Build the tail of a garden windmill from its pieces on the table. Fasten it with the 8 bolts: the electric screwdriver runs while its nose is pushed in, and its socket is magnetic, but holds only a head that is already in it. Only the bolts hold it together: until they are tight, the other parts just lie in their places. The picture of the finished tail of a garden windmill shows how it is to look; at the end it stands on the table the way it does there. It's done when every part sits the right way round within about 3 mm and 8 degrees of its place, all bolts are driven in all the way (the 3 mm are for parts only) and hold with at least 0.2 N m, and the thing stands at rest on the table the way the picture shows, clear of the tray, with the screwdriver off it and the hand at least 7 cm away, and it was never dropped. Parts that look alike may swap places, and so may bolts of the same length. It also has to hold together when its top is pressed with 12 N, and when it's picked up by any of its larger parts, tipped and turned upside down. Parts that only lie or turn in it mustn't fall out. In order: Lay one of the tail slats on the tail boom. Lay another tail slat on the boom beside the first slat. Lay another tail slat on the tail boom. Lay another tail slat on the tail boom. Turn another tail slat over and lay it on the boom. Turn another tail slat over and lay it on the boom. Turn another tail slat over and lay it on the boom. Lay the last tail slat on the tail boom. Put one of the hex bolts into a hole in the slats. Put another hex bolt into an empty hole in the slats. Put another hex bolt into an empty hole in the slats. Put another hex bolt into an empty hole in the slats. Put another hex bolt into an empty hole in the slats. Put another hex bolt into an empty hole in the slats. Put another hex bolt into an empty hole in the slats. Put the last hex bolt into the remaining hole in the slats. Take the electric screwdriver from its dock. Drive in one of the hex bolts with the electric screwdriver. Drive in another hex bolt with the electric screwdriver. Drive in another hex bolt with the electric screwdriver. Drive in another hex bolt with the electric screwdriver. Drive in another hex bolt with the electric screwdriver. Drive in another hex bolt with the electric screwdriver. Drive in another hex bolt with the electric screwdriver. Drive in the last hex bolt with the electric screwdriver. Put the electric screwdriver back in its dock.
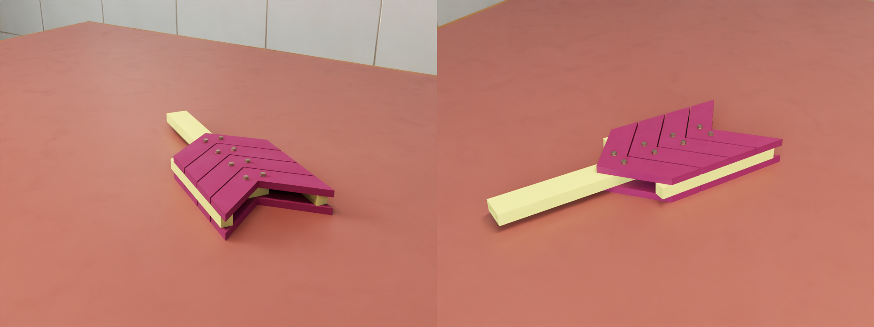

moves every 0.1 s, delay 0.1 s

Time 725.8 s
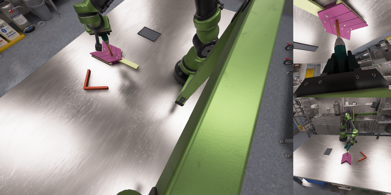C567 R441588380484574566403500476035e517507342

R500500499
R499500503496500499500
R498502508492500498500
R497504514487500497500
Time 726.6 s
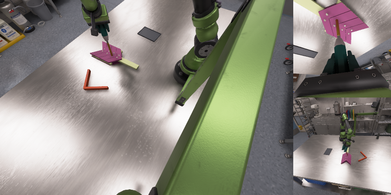C567 R439590389490590542403500476035e516508351

R497506513488500498500
R498500507494500499500
R500493502
R501487496504500501500
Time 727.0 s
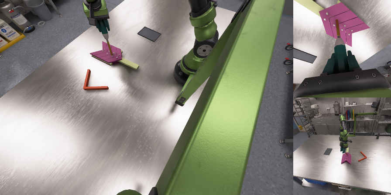C567 R438592393493596528403500476035e513511359

R503484493508500502500
R505485491512500502500
R507487490515500503500
R508490489516500504500
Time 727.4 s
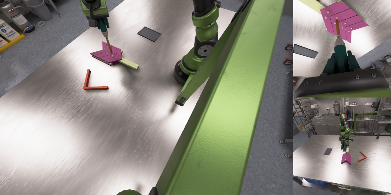C567 R439586390490591541403500476035e516508354

R509492489517500504500
R508494490515500503500
R506496491511500503500
R504499495507501501500
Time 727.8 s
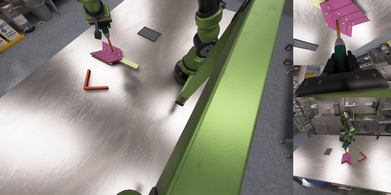C567 R443583386485578561403500476035e521505346

R502501496503500500500
hold
hold
hold
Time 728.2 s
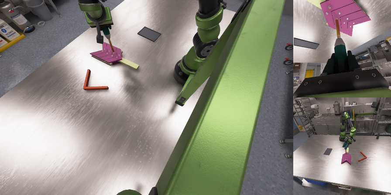C567 R443583385484575564403500476035e521505344

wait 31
R500501499
R500504499
R501505499
R501504500
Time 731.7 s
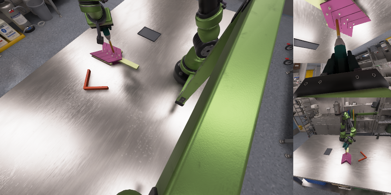C567 R443584385484575564403500476035e521505344

R500504500
R500504500
R500506499
R501507500
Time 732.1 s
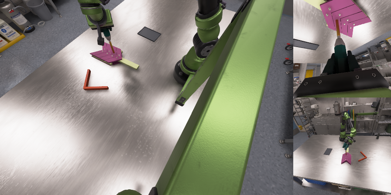C567 R443586385484575564403500476035e520505344

R501506500
R501506500
hold
hold
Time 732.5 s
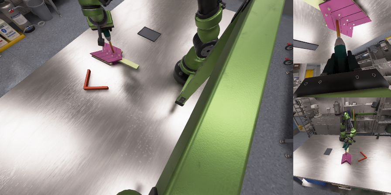C567 R443586385484574565403500476035e520505344

R501506498
hold
hold
hold
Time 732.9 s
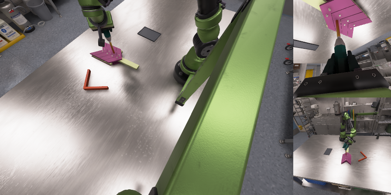C567 R443587385484575565403500476035e520505344

R501505499
hold
hold
hold
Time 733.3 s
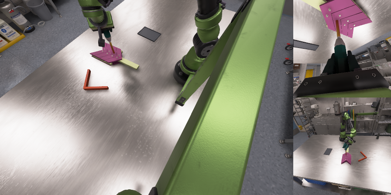C567 R443587385484575565403500476035e520505344

hold
hold
hold
hold
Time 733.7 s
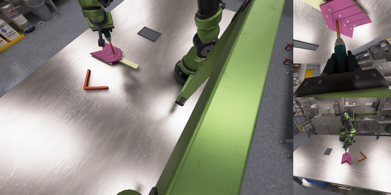C567 R443587385484575565403500476035e520505344

R500505499
hold
hold
hold
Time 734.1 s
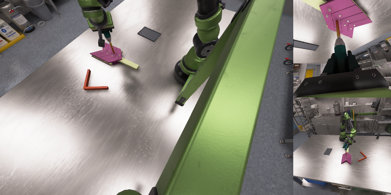C567 R443587385484575565403500476035e520506344

hold
hold
hold
R501505499
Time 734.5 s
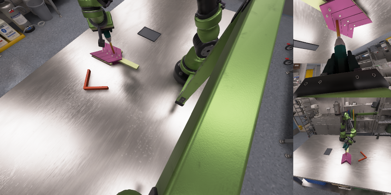C567 R443587385484575565403500476035e520506344

hold
hold
hold
hold
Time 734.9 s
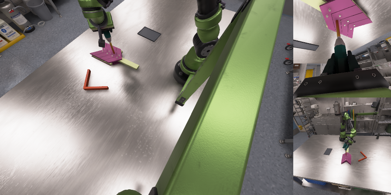C567 R443587385484575565403500476035e520506344

R500505500
hold
hold
hold
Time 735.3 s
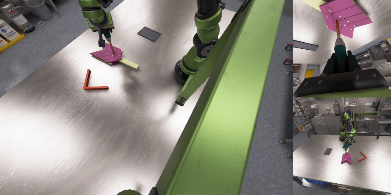C567 R443588385484575564403501476035e519506344

hold
R501504499
hold
hold
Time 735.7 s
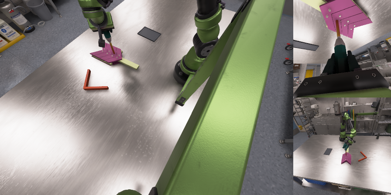C567 R443588385484575565403500476035e519506344

R501505499
hold
hold
R500504500
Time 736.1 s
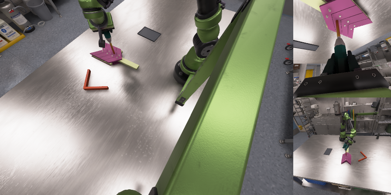C567 R443588385484575565403500476035e519506344

hold
hold
R501504499
hold
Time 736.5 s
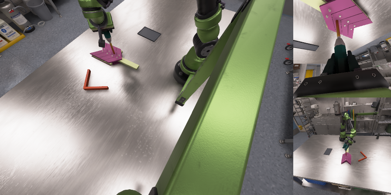C567 R443588385484575564403500476035e519506344

hold
hold
hold
hold
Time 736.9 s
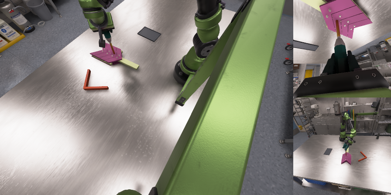C567 R443588385484575564403500476035e519506344

hold
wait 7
R500501499
R500499500498500500500
R499499505495500499500
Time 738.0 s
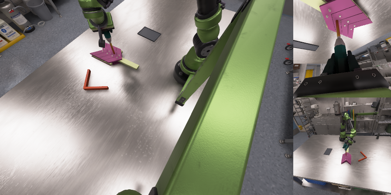C567 R443588385484575565403500476035e519506344

R498502511491500498500
R496504516487501497500
R495505519484500496500
R495507520483500496500
